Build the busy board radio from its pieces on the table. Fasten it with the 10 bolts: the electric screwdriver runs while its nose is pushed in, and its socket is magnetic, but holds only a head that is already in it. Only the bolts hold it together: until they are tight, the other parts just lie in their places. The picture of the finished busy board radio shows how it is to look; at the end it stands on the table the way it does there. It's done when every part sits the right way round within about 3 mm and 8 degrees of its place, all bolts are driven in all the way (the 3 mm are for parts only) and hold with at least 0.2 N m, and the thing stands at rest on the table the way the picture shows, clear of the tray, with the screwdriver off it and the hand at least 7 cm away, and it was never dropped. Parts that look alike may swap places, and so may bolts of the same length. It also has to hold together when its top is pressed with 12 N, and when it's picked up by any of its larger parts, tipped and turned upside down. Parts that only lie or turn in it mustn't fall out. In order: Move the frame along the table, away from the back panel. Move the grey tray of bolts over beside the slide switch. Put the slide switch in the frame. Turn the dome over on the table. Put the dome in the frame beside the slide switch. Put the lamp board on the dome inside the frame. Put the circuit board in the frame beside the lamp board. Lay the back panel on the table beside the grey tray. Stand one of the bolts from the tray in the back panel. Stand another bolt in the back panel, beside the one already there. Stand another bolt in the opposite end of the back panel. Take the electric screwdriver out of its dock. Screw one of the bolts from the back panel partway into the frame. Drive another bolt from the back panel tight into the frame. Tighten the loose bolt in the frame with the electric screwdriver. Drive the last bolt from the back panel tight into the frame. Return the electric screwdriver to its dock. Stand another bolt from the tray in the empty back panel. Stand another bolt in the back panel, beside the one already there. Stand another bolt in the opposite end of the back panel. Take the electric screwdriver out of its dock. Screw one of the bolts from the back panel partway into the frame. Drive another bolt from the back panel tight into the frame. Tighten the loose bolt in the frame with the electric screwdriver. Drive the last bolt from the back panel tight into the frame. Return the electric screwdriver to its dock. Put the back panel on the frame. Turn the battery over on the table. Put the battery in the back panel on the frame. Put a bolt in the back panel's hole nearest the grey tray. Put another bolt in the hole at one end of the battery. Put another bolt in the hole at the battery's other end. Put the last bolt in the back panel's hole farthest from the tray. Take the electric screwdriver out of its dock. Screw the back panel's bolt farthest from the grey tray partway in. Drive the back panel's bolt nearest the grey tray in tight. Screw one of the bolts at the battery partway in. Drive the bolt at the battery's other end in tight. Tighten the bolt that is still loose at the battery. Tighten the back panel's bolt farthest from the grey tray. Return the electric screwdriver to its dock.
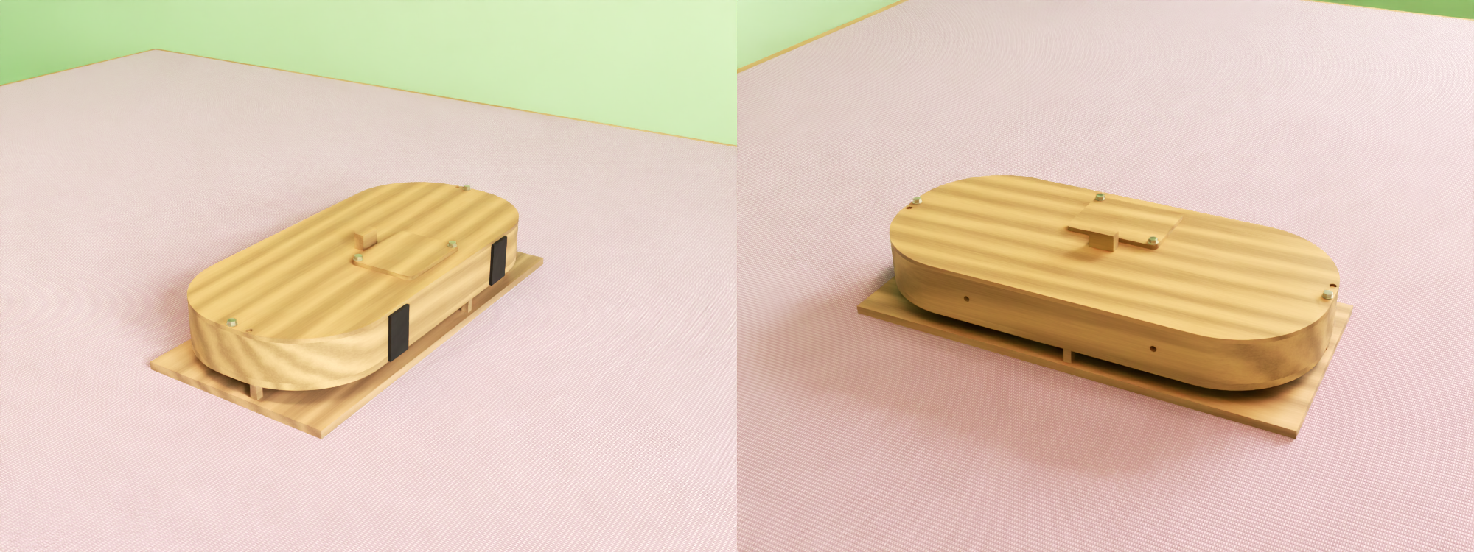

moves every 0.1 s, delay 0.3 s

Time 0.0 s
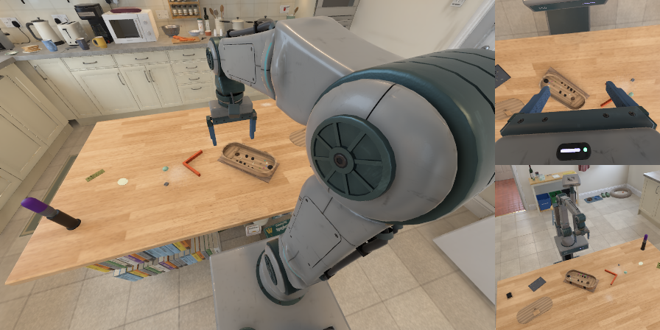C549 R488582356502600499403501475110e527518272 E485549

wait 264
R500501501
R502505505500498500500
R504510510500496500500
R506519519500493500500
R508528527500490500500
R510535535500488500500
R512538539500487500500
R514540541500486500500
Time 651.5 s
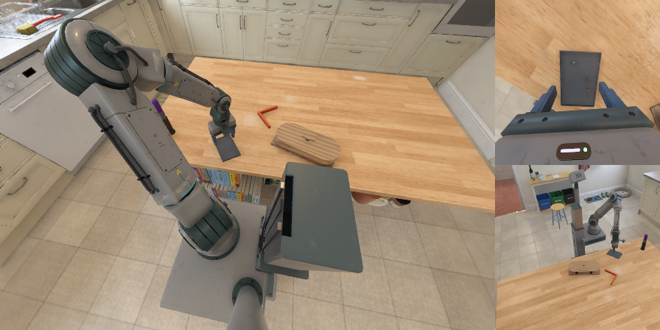C559 R474649375492599509583501556070e438535320 E420558

R495500505509471515500
R496500505508471516500
R496501505506472516500
R496501504505472517500
R496501504503472517500
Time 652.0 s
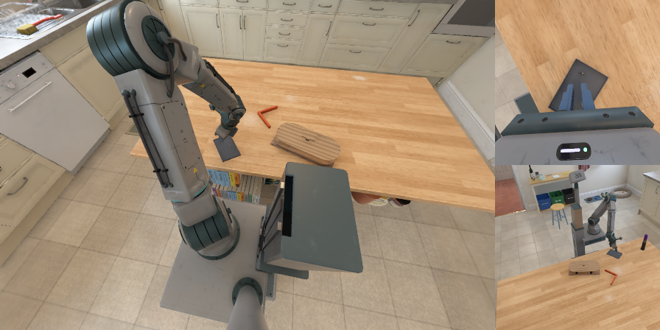C559 R475651378464592517547502588014e457531324 E420558

R497501504501472518500
R496501504499472517500
R496501505497472517500
R495500504495472517500
R495501504494472517500
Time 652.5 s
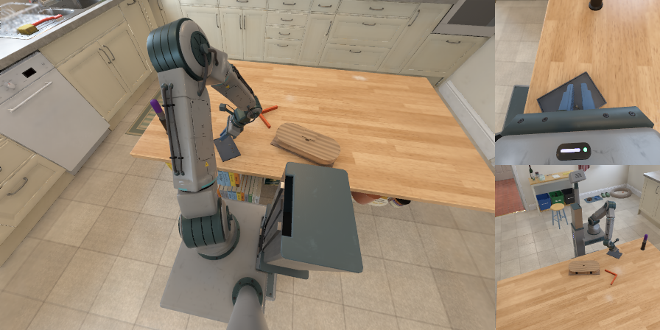C559 R473653384432573493492502600014e471545343 E420558

R496501504493474515500
R497503504493477512500
R497511502494483509500
R497518501496489506500
R498519500498495503500
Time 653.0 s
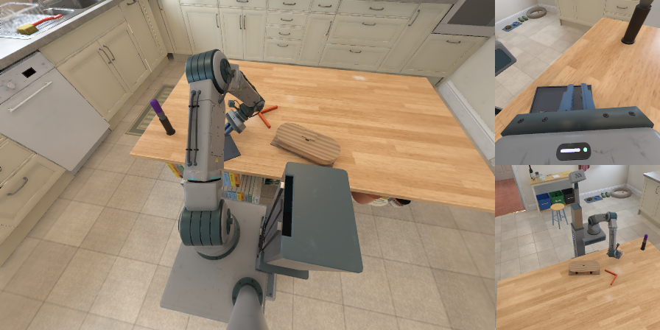C559 R470655389428550452446503584014e477565358 E420558

R499514500
R500507500500500500500
hold
hold
hold
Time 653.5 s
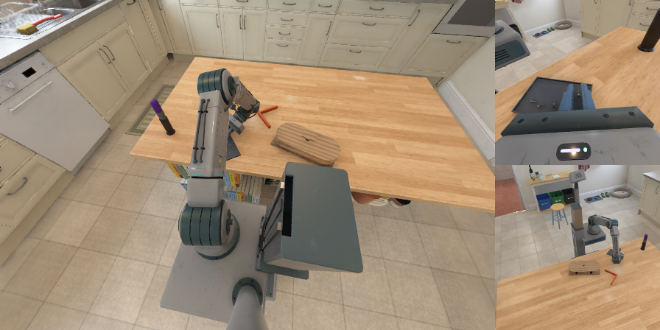C559 R469663390432542440435502576014e477575362 E420558

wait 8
R500502500
R500504500500499500500
R500505501
R500505501500498500500
R500504501
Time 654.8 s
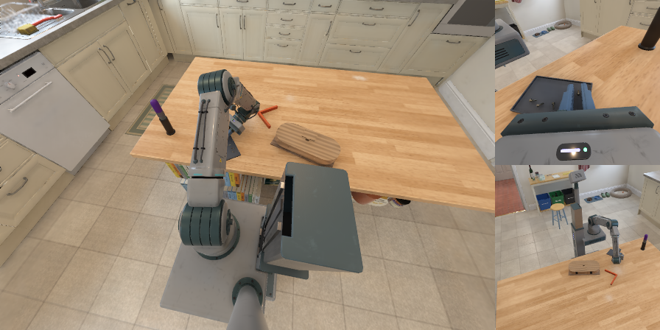C559 R469663390432542440435502576014e477575363 E420558

R500502500
hold
R500501500500500500486
R500501500
hold
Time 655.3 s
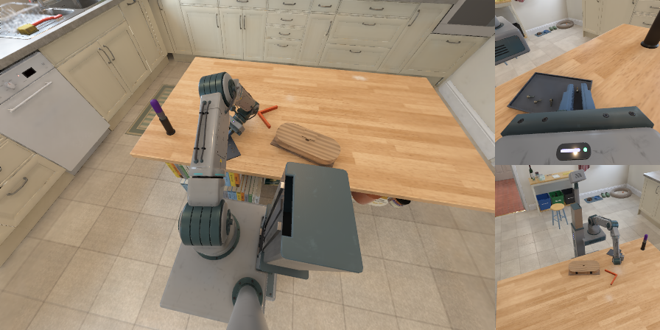C559 R469665390433542438433502574014e477577363 E420558

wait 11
R500500500
R500495499
R500488499501500499500
R505479500503500497500
R513472502505500494500
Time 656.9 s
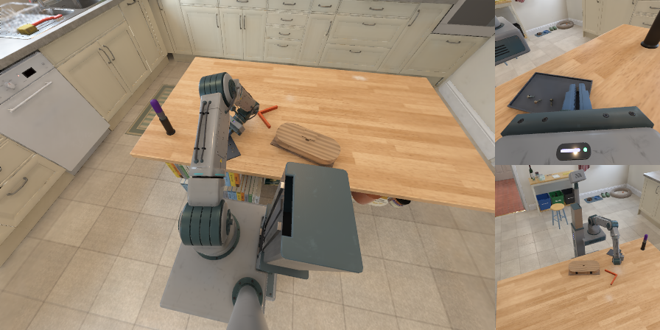C559 R469665390433542438433502574006e477577363 E420558

R526468503509501489500
R537469505513501485500
R545473506516501482500
R549479507517500480500e495467478
R552486508517500479500
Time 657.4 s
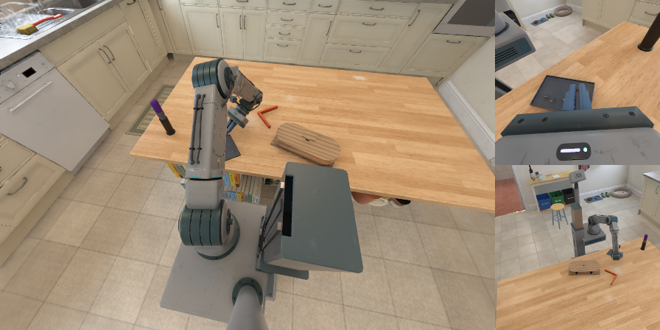C559 R479650392440559446434502575006e477562356 E420558

R553493509518501478500
R556498510519501477500
R556499510519501477500
R555500510518501477500
R555501509518501477500
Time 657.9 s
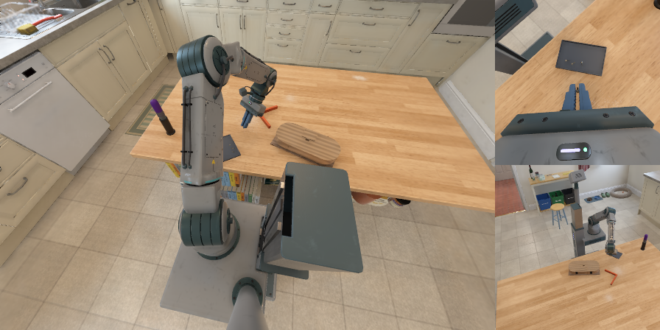C559 R503641396464587467436502577006e475550347 E420558

R553501508518500477500
R550501508518500478500
R541503507515501482500
R532507506511501486500
R519510504507500491500
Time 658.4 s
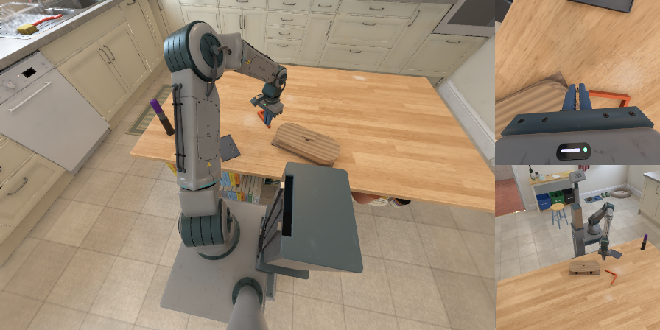C559 R530638400501600498437502578006e474541340 E420558

R508510502
R502507500
hold
R499501500
hold
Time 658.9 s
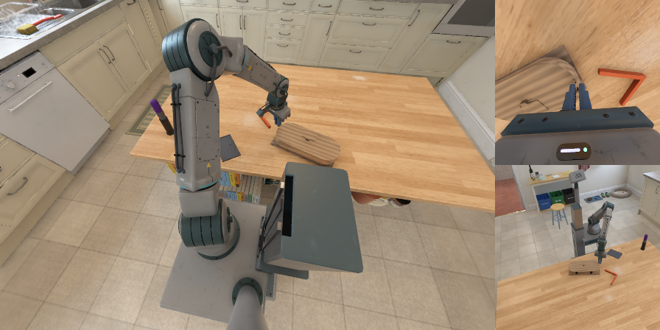C559 R541641401518598513438501579006e474540339 E420558

hold
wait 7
R501503499
R502507498
R503508498
R503507498499501499500
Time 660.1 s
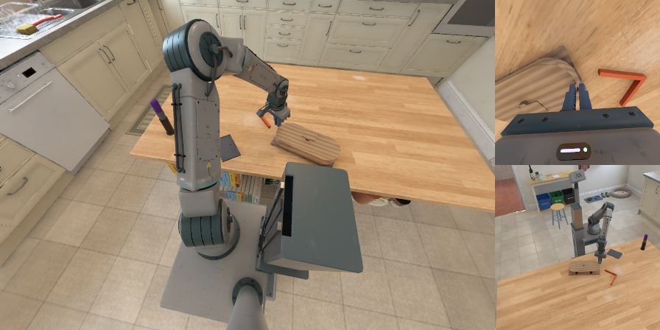C559 R541642401518598513438501579006e474541339 E420558

R502505498
R500503500
R500502500
R500502500
hold
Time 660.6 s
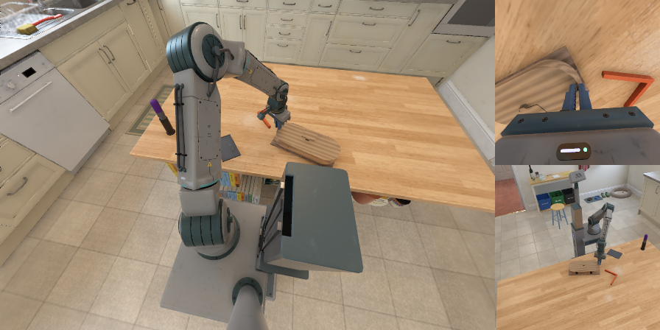C559 R542645400519598511439503579006e475542341 E420558

hold
hold
R500502500
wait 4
R500501500
R499499500
hold
R499501500
R500502500
hold
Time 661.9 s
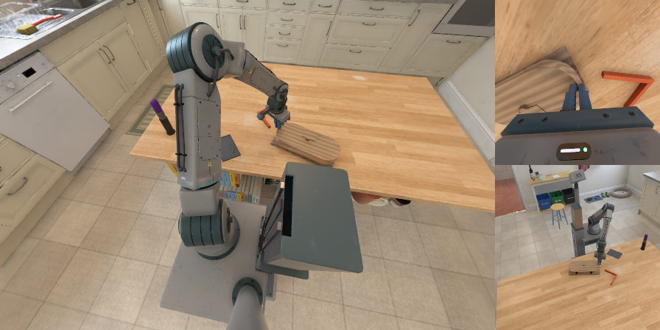C559 R542645400519597511439503579006e474542341 E420558

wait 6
R501500500
R501499500
hold
R500501500
hold
hold
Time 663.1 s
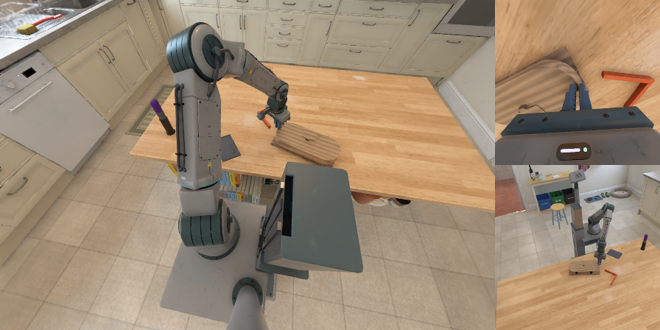C559 R542645400519598511439503579006e474542341 E420558

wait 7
R500499499
R500500499
R500501500
R500502500
hold
hold
hold
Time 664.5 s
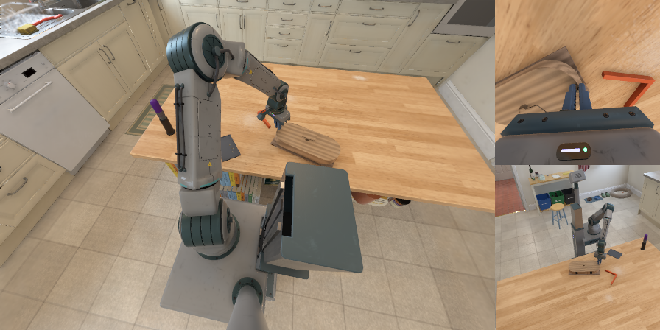C559 R542646400519598511439503579006e475542341 E420558

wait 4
R500501500
R500502500
R500502500
R500502499
hold
R500501500500500500514
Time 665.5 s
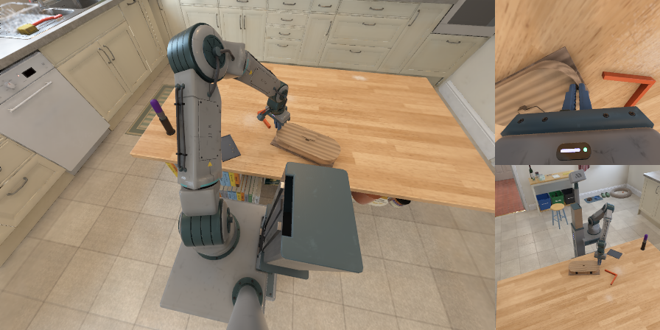C559 R542646400519597511439503579006e475543341 E420558

R500500500500500500509
hold
hold
hold
hold
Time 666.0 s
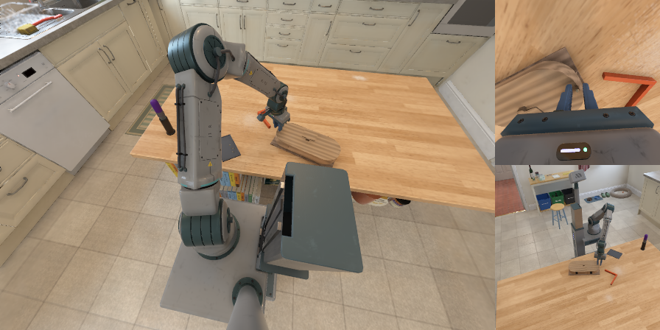C559 R542647400519597512439503579015e475543341 E420558

hold
hold
hold
hold
hold
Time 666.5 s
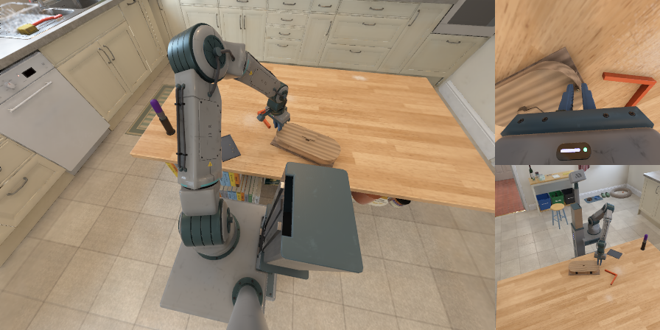C559 R542647400519597512439503579015e475543341 E420558

hold
hold
hold
hold
R500499500
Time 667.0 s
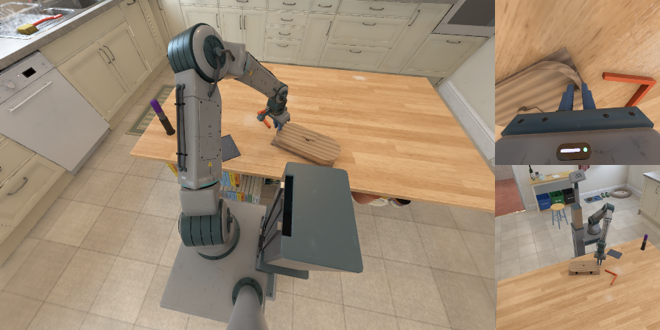C559 R542647400519597512439503579015e475543341 E420558

R500494500
R498488499500501501500
R491485495497507505500
R483485491494513510500
R475489489491518515500
R471493486490522519503
R469496485491524521500
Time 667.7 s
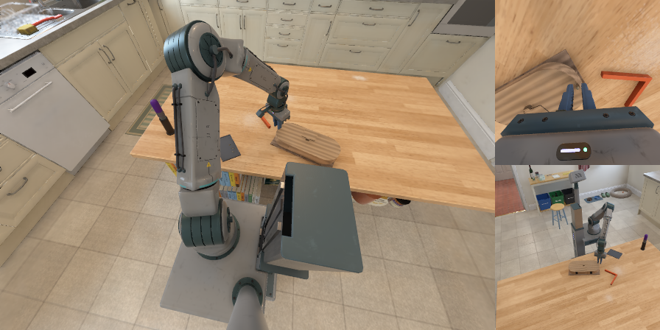C559 R539642398513599506446502584015e473541340 E420558

R469497485493524521496
R469498485495524522500
R468499485496524522500
R469499485498524523500
R468499484501523523500
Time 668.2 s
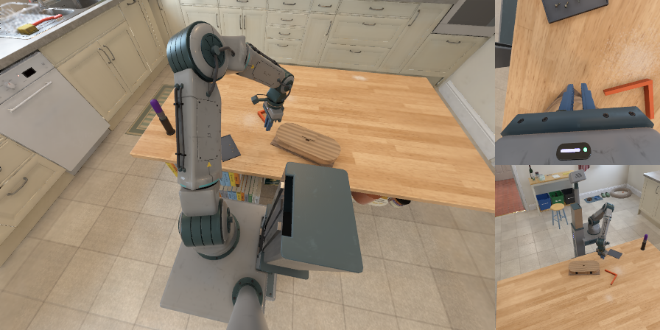C559 R527641390482598494479502598014e475542340 E420558

R468500483503523523500
R469501483504524522500
R469503484506524521500e510492489
R469506485508524521500
R468512485510524520500
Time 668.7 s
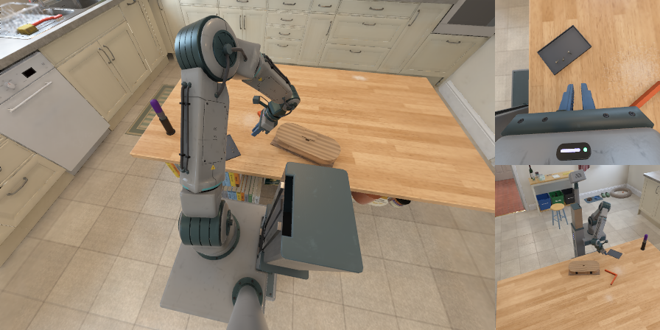C559 R509643379443581513525502597014e483537334 E420558

R469516485511523519500
R471518485511521517500
R475519487510519514500
R484521491507513509500
R492523495505507504500
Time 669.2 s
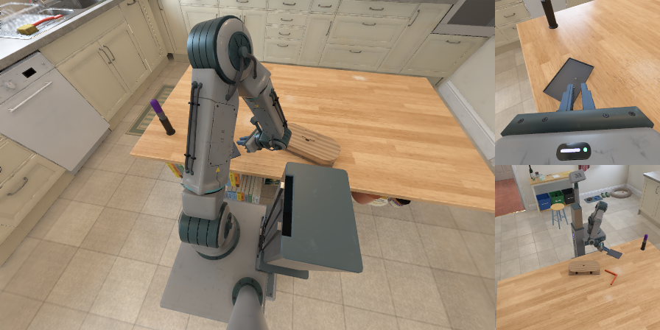C559 R493651370432556547558502581014e488537333 E420558

R497520499502503502500
R499515500
R500507500
hold
hold
